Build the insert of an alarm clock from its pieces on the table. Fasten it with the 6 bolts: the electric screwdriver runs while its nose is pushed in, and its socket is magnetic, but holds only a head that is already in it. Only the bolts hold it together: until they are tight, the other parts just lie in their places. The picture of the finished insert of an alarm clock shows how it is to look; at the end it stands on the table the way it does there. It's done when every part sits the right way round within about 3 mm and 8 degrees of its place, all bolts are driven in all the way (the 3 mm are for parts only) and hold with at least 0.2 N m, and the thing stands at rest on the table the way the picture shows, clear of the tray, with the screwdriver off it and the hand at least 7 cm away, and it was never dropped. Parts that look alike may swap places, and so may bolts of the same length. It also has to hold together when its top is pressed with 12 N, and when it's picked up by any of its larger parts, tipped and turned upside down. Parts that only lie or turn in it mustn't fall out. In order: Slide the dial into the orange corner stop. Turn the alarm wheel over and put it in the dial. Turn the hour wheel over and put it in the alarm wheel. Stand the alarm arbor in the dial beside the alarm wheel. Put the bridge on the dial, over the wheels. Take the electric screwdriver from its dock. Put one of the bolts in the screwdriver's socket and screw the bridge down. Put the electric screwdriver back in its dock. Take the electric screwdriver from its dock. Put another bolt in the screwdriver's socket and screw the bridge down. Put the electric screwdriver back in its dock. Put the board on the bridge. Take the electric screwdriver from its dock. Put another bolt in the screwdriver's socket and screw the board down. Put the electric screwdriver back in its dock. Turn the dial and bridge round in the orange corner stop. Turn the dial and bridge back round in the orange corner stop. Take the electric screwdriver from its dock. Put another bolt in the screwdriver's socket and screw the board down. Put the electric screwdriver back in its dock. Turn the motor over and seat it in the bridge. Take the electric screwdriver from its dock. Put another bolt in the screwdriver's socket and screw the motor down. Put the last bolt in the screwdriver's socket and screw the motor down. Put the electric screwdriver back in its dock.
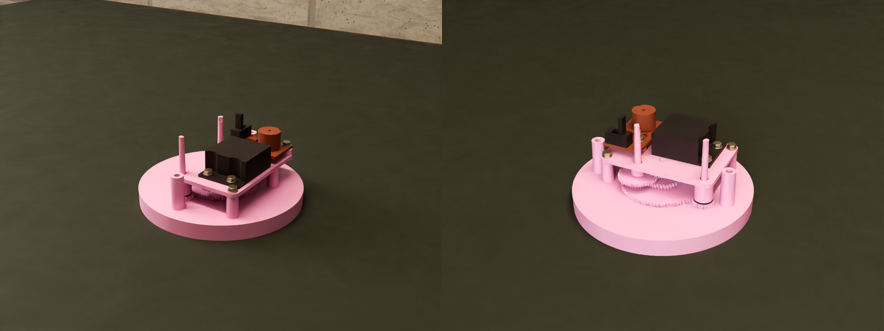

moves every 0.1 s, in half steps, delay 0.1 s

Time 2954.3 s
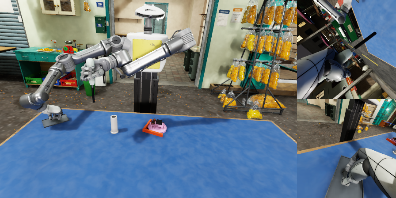C526 R350653482479595524585505552000t519544622i520556623m507549568r489546560e361568529 L435556417491512401598484489000t519448633i517434634m507459578r490464572e548518480

Lt500497499
Rt500505498 Lt500497499
Lt500497499
Lt500497499
Lt500497499
Lt500497499
Lt500497499
Lt500497499
Lt500497499
Lt500497499
Lt500497499
Lt500497499
Lt500497499
Lt500497499
Lt500497499
Lt500497499
Lt500497499
Lt500497499
Lt500497499
Lt500497499
Lt500497499
Lt500497499
Lt500497499
Lt500497499
Lt500497499
Lt500497499
Lt500497499
Lt500497499
Lt500497499
Lt500497499
Lt500497499
Lt500497499
Lt500497499
Lt500497499
Lt500497499
Lt500497499
Lt500497499
Lt500497499
Lt500497499
Lt500497499
Lt500497499
Lt500497499
Lt500497499
Lt500497499
Lt500497499
Lt500497499
Lt500497499
Lt500497499
Lt500497499
Lt500497499
Lt500497499
Lt500497499
R502492504e504494491 Lt500497499
R506484502500502500500 Lt500497499
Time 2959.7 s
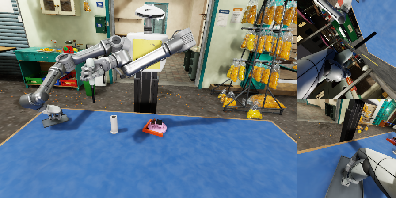C526 R350653482479595524585505552000t519544622i520556623m507549568r489546560e361568529 L435556417491512401598484489000t519448633i517434634m507459578r490464572e548518480

R518476495498506499500 Lt500497499
R537476489498514499500 Lt500497499
R556478483498524496500 Lt500497499
R569480478499530494500 Lt500497499
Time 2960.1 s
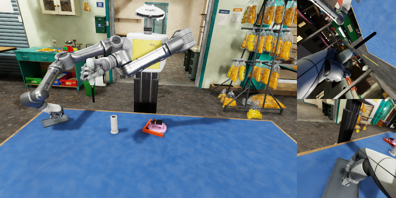C526 R354650481481595525588505548000t519544622i520556623m507549568r489546560e360565529 L434556417491512401598484489000t519448633i517434634m507459578r490464572e548518480

R578480472500534493500 Lt500497499
R585482469501536491500 Lt500497499
R587486470502538490500 Lt500497499
R582488474505536489500e510508490 Lt500497499
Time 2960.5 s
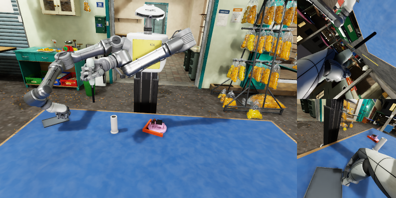C526 R370646474491595528597501525000t519544622i520556623m507549568r489546560e359565530 L435556417491512401598484489000t519448633i517434634m507459578r490464572e548518480

R578490476506536487500 Lt500497499
R573492476506536487500 Lt500497499
R572494474508534486500 Lt500497499
R570498476510532485500 Lt500497499
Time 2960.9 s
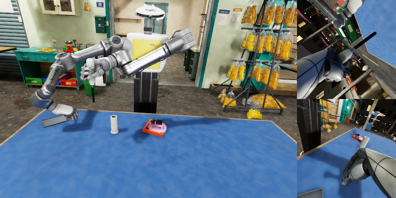C526 R387644469507594533600493499000t519544622i520556623m507549568r489546560e360566529 L435556417491512401598484489000t519448633i517434634m507459578r490464572e547518480

R567502478510532485500e515520489 Lt500497499
R565504480510532485500 Lt500497499
R561502479511532484500 Lt500497499
R558502480514530483500 Lt500497499
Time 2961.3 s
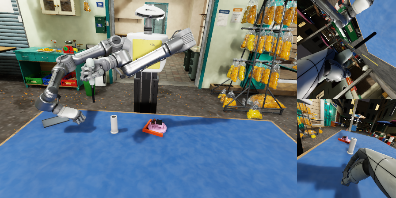C526 R402645463525589537596484475000t519544622i520556623m507549568r489546560e362570528 L435556417491512401598484489000t519448633i517434634m507459578r490464572e547518480

R557500479514528483500 Lt500497499
R557500479514528483500 Lt500497499
R554498479515528481500 Lt500497499
R548494480517528480500e519522491 Lt500497499
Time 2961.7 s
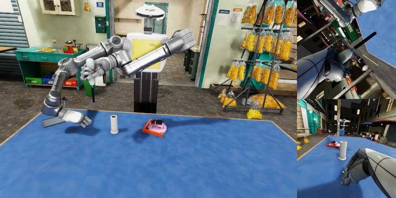C526 R415645458543581540585477453000t519544622i520556623m507549568r489546560e365575527 L435556417491512401598484489000t519448633i517434634m507459578r490464572e547518480

R544492479518526481500 Lt500497499
R541488480518526481500 Lt500497499
R537484479519526479500e516534501 Lt500497499
R534480480519524477500e518540505 Lt500497499
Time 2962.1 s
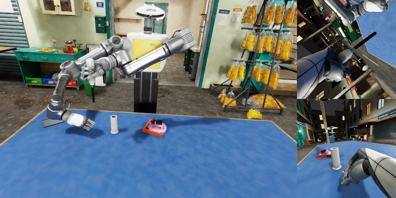C526 R425643453562568540571474434000t519544622i520556623m507549568r489546560e368579526 L435556417491512401598484489000t519448633i517434634m507459578r490464572e547518480

R530474477519522477500e520540507 Lt500497499
R528470478520520478500e520536507 Lt500497499
R525466478520520478500e517534507 Lt500497499
R522466479519520477500e518534510 Lt500497499
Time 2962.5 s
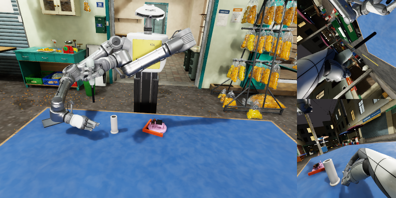C526 R431638448578550538554475420000t519544622i520556623m507549568r489546560e371587528 L434556417491512401598484489000t519448633i517434634m507459578r490464572e547518480

R517464480519520477500e519536511 Lt500497499
R514462480520518475500e524540512 Lt500497499
R512464479523518474500e523536509 Lt500497499
R511464481521516473500e523534509 Lt500497499
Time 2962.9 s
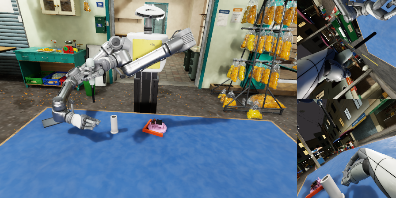C526 R435629443590529532538480410000t519544622i520556623m507549568r489546560e374594532 L435556417491512401598484489000t519448633i517434634m507459578r490464572e547518480

R509466480521516473500e523532506 Lt500497499
R507468480521516473500e524532507 Lt500497499
R503466482519514472500 Lt500497499
R497466483519512472500e519524504 Lt500497499
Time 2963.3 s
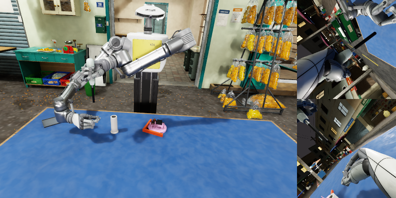C526 R437622438597506524524489404000t519544622i520555623m507549568r489546560e378601535 L435556417491512401598484489000t519448633i517434634m507459578r490464572e547518480

R494468484519512472500e520526507 Lt500497499
R496468485518512474500e523526509 Lt500497499
R498474489515508479500e524524507 Lt500497499
R500482493510506485500e522522503 Lt500497499
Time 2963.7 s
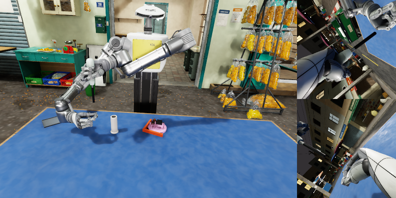C526 R436614433598483514514500401000t519544622i520555623m507549568r489546560e381606537 L434556417491512401598484489000t519448633i517434634m507459578r490464572e547518480

R501490496506504492500 Lt500497499
R500494500502502497500 Lt500497499
Lt500497499
Lt500497499
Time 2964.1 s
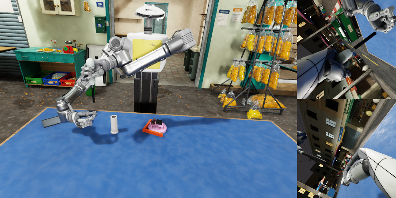C526 R436612432596475510512504401000t519544622i520555623m507549568r489546560e383608538 L435556417491512401598484489000t519448633i517434634m507459578r490464572e547518480

Lt500497499
Lt500497499
Lt500497499
Lt500497499
Lt500497499
Lt500497499
Lt500497499
Lt500497499
Lt500497499
Lt500497499
Lt500497499
Lt500497499
Lt500497499
Lt500497499
Lt500497499
Lt500497499
Lt500497499
Lt500497499
Lt500497499
Lt500497499
Lt500497499
Lt500497499
Lt500497499
Lt500497499
Lt500497499
Lt500497499
Lt500497499
Lt500497499
Lt500497499
Lt500497499
Lt500497499
Lt500497499
R503496502501500498500 L505500503t500497499
R503498502502498497500 L505510503t500497499
L505524503t500497499
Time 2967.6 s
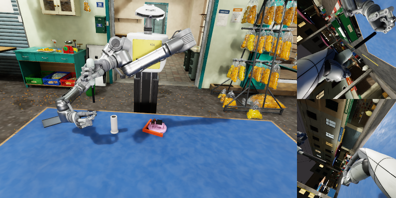C526 R436612432596475510512505401000t519544622i520555623m507549568r489546560e383608538 L435557417491512401598484489000t519448633i517434634m507459578r490464572e547518480

R503498502501498498500 L503536502501502498500t500497499
L503542502t500497499e495530497
L505542503t500497499
L504534505503500500500t500497499
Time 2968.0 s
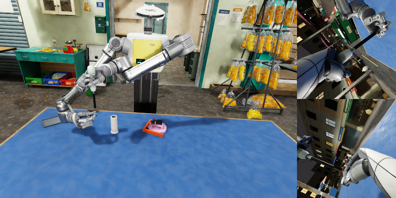C526 R436612432596473511513505401000t519544622i520555623m507549568r489546560e384609538 L435565417490512401598483488000t519448633i517434634m507459578r490464572e547524479

L504522505t500497499
L503512502t500497499
L503508502t500497499
L503502502t500497499
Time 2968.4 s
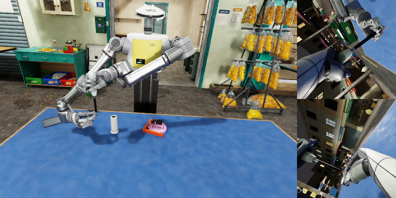C526 R436612432596473511513505401000t519544622i520555623m507549568r489546560e383609538 L435570417490513401598483488000t519448633i517434634m507459578r490464572e547529479

Lt500497499
Lt500497499
Lt500497499
Lt500497499
Lt500497499
Lt500497499
Lt500497499
Lt500497499
Lt500497499
Lt500497499
Lt500497499
Lt500497499
Lt500497499
Lt500497499
Lt500497499
Lt500497499
Lt500497499
Lt500497499
Lt500497499
Lt500497499
Lt500497499
Lt500497499
Lt500497499
Lt500497499
Lt500497499
Lt500497499
Lt500497499
Lt500497499
Lt500497499
Lt500497499
Lt500497499
Lt500497499
Lt500497499
Lt500497499
Lt500497499
R502494504 Lt500497499
Lt500497499
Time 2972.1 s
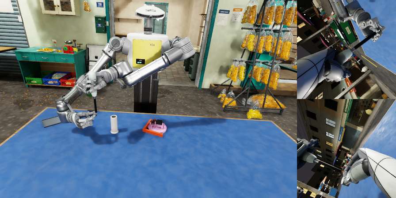C526 R436612432596473511513505401000t519544622i520555623m507549568r489546560e384609538 L435571417490513401598483488000t519448633i517434634m507459578r490464572e547529479

Lt500497499
R500494503 Lt500497499
Lt500497499
Lt500497499
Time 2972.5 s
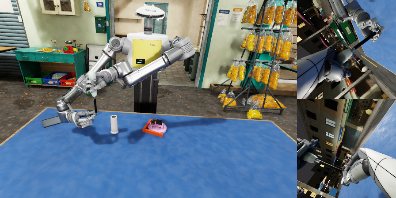C526 R436611432596473511513505401000t519544622i520555623m507549568r489546560e383609538 L435571417490513401598483488000t519448633i517434634m507459578r490464572e547529479

Lt500497499
Lt500497499
Lt500497499
Lt500497499
Lt500497499
Lt500497499
Lt500497499
Lt500497499
Lt500497499
Lt500497499
Lt500497499
Lt500497499
Lt500497499
Lt500497499
Lt500497499
Lt500497499
Lt500497499
Lt500497499
Lt500497499
Lt500497499
Lt500497499
Lt500497499
Lt500497499
Lt500497499
Lt500497499
Lt500497499
R503496502502500497500 Lt500497499
R505498503506500492500 Lt500497499
R505498503508500489500 Lt500497499
R507498505508500489500e516512501 Lt500497499
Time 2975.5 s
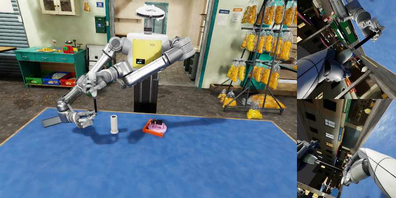C526 R436611432594469511514508401000t519544622i520555623m507549568r489546560e384609538 L435571417490513401598483488000t519448633i517434634m507459578r490464572e547529479

R504498505506500492500 Lt500497499
Lt500497499
R503496502 Lt500497499
Lt500497499
Lt500497499
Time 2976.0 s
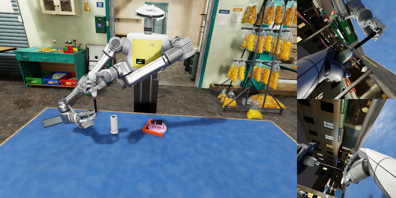C526 R436611432593464509514510402000t519544622i520555623m507549568r489546560e385611539 L435571417490513401598483488000t519448633i517434634m507459578r490464572e547529479

Lt500497499
Lt500497499
Lt500497499
Lt500497499
Lt500497499
Lt500497499
Lt500497499
Lt500497499
Lt500497499
Lt500497499
Lt500497499
Lt500497499
Lt500497499
Lt500497499
Lt500497499
Lt500497499
Lt500497499
Lt500497499
Lt500497499
Lt500497499
R500498503t502505498 Lt500497499
R499498502 Lt500497499
Lt500497499
Lt500497499
Lt500497499
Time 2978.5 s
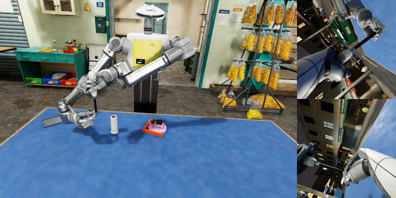C526 R436611432593464509514510402000t519544622i520555623m507549568r489546560e385611539 L435571417490513401598483488000t519448633i517434634m507459578r490464572e547529479

Lt500497499
Rt502505498 Lt500497499
Rt502505498 Lt500497499
Rt502505498 Lt500497499
Rt502505498 Lt500497499
Rt502505498 Lt500497499
Rt502505498 Lt500497499
Rt502505498 Lt500497499
Rt502505498 Lt500497499
Rt502505498 Lt500497499
Rt502505498 Lt500497499
Rt502505498 Lt500497499
Rt502505498 Lt500497499
Rt502505498 Lt500497499
Rt502505498 Lt500497499
Rt502505498 Lt500497499
Rt502505498 Lt500497499
Rt502505498 Lt500497499
Rt502505498 Lt500497499
Rt502505498 Lt500497499
Rt502505498 Lt500497499
Rt502505498 Lt500497499
Rt502505498 Lt500497499
Rt502505498 Lt500497499
Rt502505498 Lt500497499
Rt502505498 Lt500497499
Rt502505498 Lt500497499
Rt502505498 Lt500497499
Rt502505498 Lt500497499
Rt502505498 Lt500497499
Rt502505498 Lt500497499
Rt502505498 Lt500497499
Rt502505498 Lt500497499
Rt502505498 Lt500497499
Rt502505498 Lt500497499
Rt502505498 Lt500497499
Rt502505498 Lt500497499
Rt502505498 Lt500497499
Rt502505498 Lt500497499
Rt502505498 Lt500497499
Rt502505498 Lt500497499
Rt502505498 Lt500497499
Rt502505498 Lt500497499
Rt502505498 Lt500497499
Rt502505498 Lt500497499
Rt502505498 Lt500497499
Rt502505498 Lt500497499
Rt502505498 Lt500497499
Rt502505498 Lt500497499
Rt502505498 Lt500497499
Rt502505498 Lt500497499
Rt502505498 Lt500497499
Rt502505498 Lt500497499
Rt502505498 Lt500497499
Rt502505498 Lt500497499
Rt502505498 Lt500497499
Rt502505498 Lt500497499
Rt502505498 Lt500497499
Rt502505498 Lt500497499
Rt502505498 Lt500497499
Rt502505498 Lt500497499
Rt502505498 Lt500497499
Rt502505498 Lt500497499
Rt502506498 Lt500497499
R503498502t502506498 Lt500497499
R505496503t502506498 Lt500497499
Ri501495497 Lt500497499
R503496502t502505497 Lt500497499
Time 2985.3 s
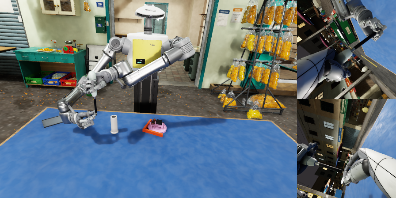C526 R436611432593464509514510402000t519544622i520556623m507549568r489546560e385611539 L435571417490513401598483488000t519448633i517434634m507459578r490464572e547529479

R502496501t502505497 Lt500497499
Lt500497499
Rt502506498 Lt500497499
R502496504t502506498 Lt500497499
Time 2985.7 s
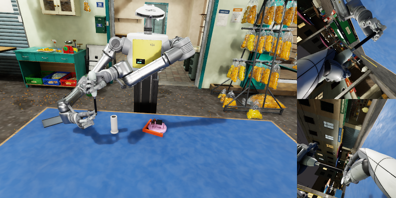C526 R436611432593464509514510402000t519544622i520555623m507549568r489546560e385611539 L435571417490513401598483488000t519448633i517434634m507459578r490464572e547529479

Rt502506498 Lt500497499
Rt502506498 Lt500497499
Rt502505498 Lt500497499
Rt502505498 Lt500497499
Rt502505498 Lt500497499
Rt502505498 Lt500497499
Rt502505498 Lt500497499
Rt502505498 Lt500497499
Rt502505498 Lt500497499
Rt502505498 Lt500497499
Rt502505498 Lt500497499
Rt502505498 Lt500497499
Rt502505498 Lt500497499
Rt502505498 Lt500497499
Rt502505498 Lt500497499
Rt502505498 Lt500497499
Rt502505498 Lt500497499
Rt502505498 Lt500497499
Rt502505498 Lt500497499
Rt502505498 Lt500497499
Rt502505498 Lt500497499
Rt502505498 Lt500497499
Rt502505498 Lt500497499
Rt502505498 Lt500497499
Rt502505498 Lt500497499
Rt502505498 Lt500497499
Rt502505498 Lt500497499
Rt502505498 Lt500497499
Rt502505498 Lt500497499
Rt502505498 Lt500497499
Rt502505498 Lt500497499
Rt502505498 Lt500497499
Rt502505498 Lt500497499
Rt502505498 Lt500497499
Rt502505498 Lt500497499
Rt502505498 Lt500497499
Rt502505498 Lt500497499
Rt502505498 Lt500497499
Rt502505498 Lt500497499
Rt502505498 Lt500497499
Rt502505498 Lt500497499
Rt502505498 Lt500497499
Rt502505498 Lt500497499
Rt502505498 Lt500497499
Rt502505498 Lt500497499
Rt502505498 Lt500497499
Rt502505498 Lt500497499
Rt502505498 Lt500497499
Rt502505498 Lt500497499
Rt502505498 Lt500497499
Rt503505498 Lt500497499
Rt503505498 Lt500497499
Rt503505498 Lt500497499
Rt503505498 Lt500497499
Rt503505498 Lt500497499
Rt503505498 Lt500497499
Rt503505498 Lt500497499
Rt503505498 Lt500497499
Rt503505498 Lt500497499
Rt503505498 Lt500497499
Rt503505498 Lt500497499
Rt503505498 Lt500497499
Rt503505498 Lt500497499
Rt503505498 Lt500497499
Rt503505498 Lt500497499
Rt503505498 Lt500497499
Rt503505498 Lt500497499
Rt503505498 Lt500497499
Rt503505498 Lt500497499
Rt503505498 Lt500497499
Rt503505498 Lt500497499
Rt503505498 Lt500497499
Rt503505498 Lt500497499
Rt503505498 Lt500497499
Rt503505498 Lt500497499
Rt503505498 Lt500497499
Rt503505498 Lt500497499
Rt503505498 Lt500497499
Rt503505498 Lt500497499
Rt503505498 Lt500497499
Rt503505498 Lt500497499
Rt503505498 Lt500497499
Rt503505498 Lt500497499
Rt503505498 Lt500497499
Rt503505498 Lt500497499
Rt503505498 Lt500497499
Rt503505498 Lt500497499
Rt503505498 Lt500497499
Rt503505498 Lt500497499
Rt503505498 Lt500497499
Rt503505498 Lt500497499
Rt503505498 Lt500497499
Rt503505498 Lt500497499
Rt503505498 Lt500497499
Rt503505498 Lt500497499
Rt503505498 Lt500497499
Rt503505498 Lt500497499
Rt503505498 Lt500497499
Rt503505498 Lt500497499
Rt503505498 Lt500497499
Rt503505498 Lt500497499
Rt503505498 Lt500497499
Rt503505498 Lt500497499
Rt503505498 Lt500497499
Rt503505498 Lt500497499
Rt503505498 Lt500497499
Rt503505498 Lt500497499
Rt503505498 Lt500497499
Rt503505498 Lt500497499
Rt503505498 Lt500497499
Rt503505498 Lt500497499
Rt503505498 Lt500497499
Rt503505498 Lt500497499
Rt503505498 Lt500497499
Rt503506498 Lt500497499
Rt503506498 Lt500497499
Rt503505498 Lt500497499
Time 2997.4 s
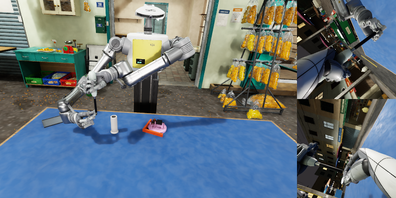C526 R436611432593464509514510402000t519544622i520556623m507549568r489546560e385611539 L435571417490513401598482488000t519448633i517434634m507459578r490464572e547529479

Rt503505498 Lt500497499
Rt503505498 Lt500497499
Rt503505498 Lt500497499
Rt503505498 Lt500497499
Rt503505498 Lt500497499
Rt503505498 Lt500497499
Rt503505498 Lt500497499
Rt503505498 Lt500497499
Rt503505498 Lt500497499
Rt503505498 Lt500497499
Rt503505498 Lt500497499
R500496503t503505498 Lt500497499
R500494503t503505498 Lt500497499
Rt503505498 Lt500497499
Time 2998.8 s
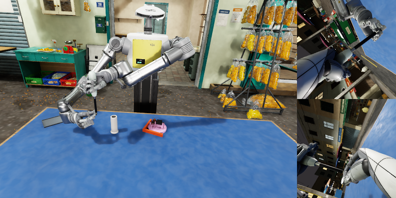C526 R436610432593464509514510402000t519544622i520556623m507549568r489546560e385611539 L435571417490513401598482488000t519448633i517434634m507459578r490464572e547529479

Rt503505498 Lt500497499
Rt503505498 Lt500497499
Rt503505498 Lt500497499
Rt503505498 Lt500497499
Rt503505498 Lt500497499
Rt503505498 Lt500497499
Rt503505498 Lt500497499
Rt503505498 Lt500497499
Rt503505498 Lt500497499
Rt503505498 Lt500497499
Rt503505498 Lt500497499
Rt503505498 Lt500497499
Rt503505498 Lt500497499
Rt503505498 Lt500497499
Rt503505498 Lt500497499
Rt503505498 Lt500497499
Rt503505498 Lt500497499
Rt503505498 Lt500497499
Rt503505498 Lt500497499
Rt503505498 Lt500497499
Rt503505498 Lt500497499
Rt503505498 Lt500497499
Rt503505498 Lt500497499
Rt503505498 Lt500497499
Rt503505498 Lt500497499
Rt503505498 Lt500497499
Rt503505498 Lt500497499
Rt503505498 Lt500497499
Rt503505498 Lt500497499
Rt503505498 Lt500497499
Rt503505498 Lt500497499
Rt503505498 Lt500497499
Rt503505498 Lt500497499
Rt503505498 Lt500497499
Rt503505498 Lt500497499
Rt503505498 Lt500497499
Rt503505498 Lt500497499
Rt503505498 Lt500497499
Rt503505498 Lt500497499
Rt503505498 Lt500497499
Rt503505498 Lt500497499
Rt503505498 Lt500497499
Rt503505498 Lt500497499
Rt503505498 Lt500497499
Rt503505498 Lt500497499
Rt503505498 Lt500497499
Rt503505498 Lt500497499
Rt503505498 Lt500497499
Rt503505498 Lt500497499
Rt503505498 Lt500497499
Rt503505498 Lt500497499
Rt503505498 Lt500497499
Rt503505498 Lt500497499
Rt503505498 Lt500497499
Rt503505498 Lt500497499
Rt503505498 Lt500497499
Rt502503499i500497499 Lt500497499
Rt500501500i500499500 Lt500497499
Rt500499500i500501500 Lt500497499
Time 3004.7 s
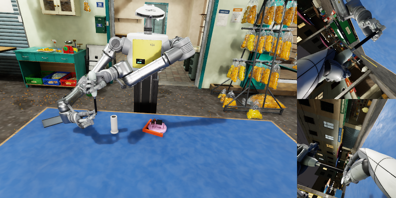C526 R436610432593464509514510402000t519544622i520556623m507549568r489546560e385611540 L435571417490513401598482488000t519448633i517434634m507459578r490464572e547529479

Lt500497499
Rt500498500i500502500 Lt500497499
Rt500498500i500502500 Lt500497499
Rt500497500i500504500 Lt500497499
Rm500499502r500499502 Lt500497499
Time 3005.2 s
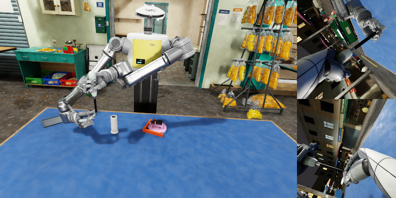C526 R436610432593464509514510402000t518543622i520558623m507549568r489546560e385611540 L435571417490513401598482488000t519448633i517434634m507459578r490464572e547529479

Rt499498500i499503500m500499506r500498505 Lt500497499
Rt500498500i499502501m500498508r500499506 Lt500497499
Rt500496500i499504501m500499508r500499506 Lt500497499
R503498502m500500506r500499506 Lt500497499
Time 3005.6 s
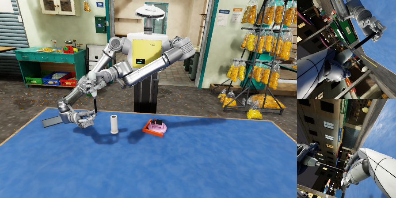C526 R436610432593464509514510402000t518540622i519562623m507547573r489545565e385611540 L435571417490513401598483488000t519448633i517434634m507459578r490464572e547529479

Rm500500502 Lt500497499
Rm500501502r500499503 Lt500497499
Lt500497499
R500498503r500500501 Lt500497499
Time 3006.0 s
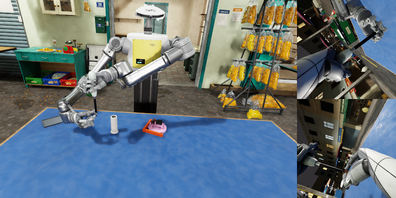C526 R436610432593464509514510402003t517537622i519565624m507547579r489543571e385611539 L435571417490513401598483488000t519448633i517434634m507459578r490464572e547529479

Rm500500501 Lt500497499
Lt500497499
Lt500497499
Lt500497499
Lt500497499
Lt500497499
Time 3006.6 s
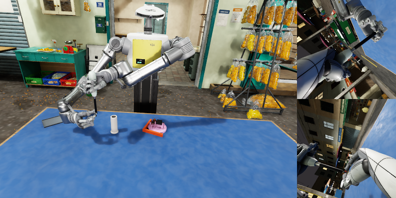C526 R436611432593464509514510402003t517537622i519565624m507547580r489543571e385611539 L435571417490513401598483488000t519448633i517434634m507459578r490464572e547529479

Lt500497499
Lt500497499
Lt500497499
Lt500497499
Lt500497499
Lt500497499
Lt500497499
Lt500497499
Lt500497499
Lt500497499
Lt500497499
Lt500497499
Lt500497499
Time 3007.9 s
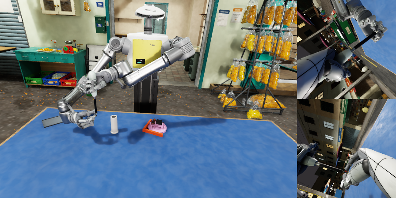C526 R436611432593464509514510402003t517537622i519565624m507547580r489543571e385611539 L435571417490513401598483488000t519448633i517434634m507459578r490464572e547529479

Lt500497499
Lt500497499
Lt500497499
Lt500497499
Lt500497499
Lt500497499
Lt500497499
Lt500497499
Lt500497499
Lt500497499
Lt500497499
Lt500497499
Lt500497499
Lt500497499
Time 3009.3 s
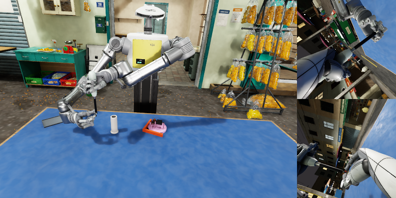C526 R436611432593464509514510402003t517537622i519565624m507547580r489543571e385611539 L435571417490513401598483488000t519448633i517434634m507459578r490464572e547529479

Lt500497499
Lt500497499
Lt500497499
Lt500497499
Lt500497499
Lt500497499
Lt500497499
Lt500497499
Lt500497499
Lt500497499
Lt500497499
Lt500497499
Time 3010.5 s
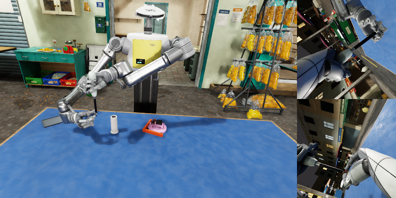C526 R436611432593464509514510402003t517537622i519565624m507547580r489543571e385611539 L435571417490513401598483488000t519448633i517434634m507459578r490464572e547529479

Lt500497499
Lt500497499
Lt500497499
Lt500497499
Lt500497499
Lt500497499
Lt500497499
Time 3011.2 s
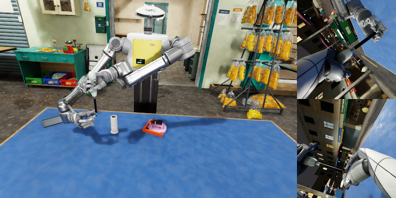C526 R436611432593464509514510402003t517537622i519565624m507547580r489543571e385611539 L435571417490513401598483488000t519448633i517434634m507459578r490464572e547529479

Lt500497499
Lt500497499
Lt500497499
Lt500497499
Lt500497499
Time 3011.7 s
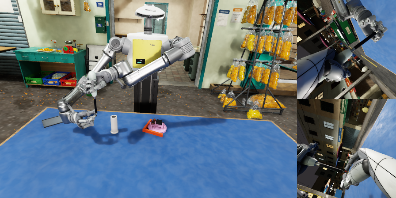C526 R436611432593464509514510402003t517537622i519565624m507547580r489543571e385611539 L435571417490513401598483488000t519448633i517434634m507459578r490464572e547529479

Lt500497499
Lt500497499
Lt500497499
Lt500497499
Lt500497499
Lt500497499
Lt500497499
Lt500497499
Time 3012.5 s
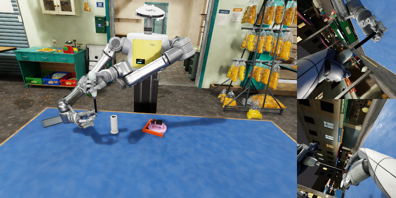C526 R436611432593464509514510402003t517537622i519565624m507547580r489543571e385611539 L435571417490513401598483488000t519448633i517434634m507459578r490464572e547529479

Lt500497499
Rt499496500i499503499 Lt500497499
Rt499494500i499506499 Lt500497499
R503498502i499505500 Lt500497499
Lt500497499
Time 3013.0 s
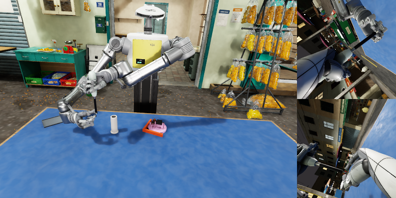C526 R436611432593464509514510402009t517533622i518569623m507547580r489543571e385611539 L435571417490513401598483488000t519448633i517434634m507459578r490464572e547529479

Lt500497499
Lt500497499
Lt500497499
Lt500497499
R499498502 Lt500497499
R492500501 Lt500497499
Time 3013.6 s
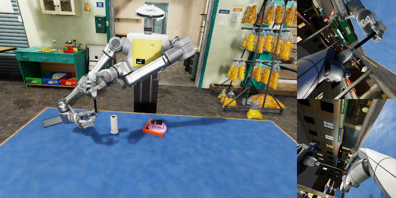C526 R436611432593464510514510402012t516531622i518570624m507547580r489543571e385611539 L435571417490513401598483488000t519448633i517434634m507459578r490464572e547529479

R486504500500500503500 Lt500497499
R478508500 Lt500497499
R482506505498498506500t499497500i499504500 L508498506t500497499
R498500510495496514500t499493500i499507500 L522504510t500497499
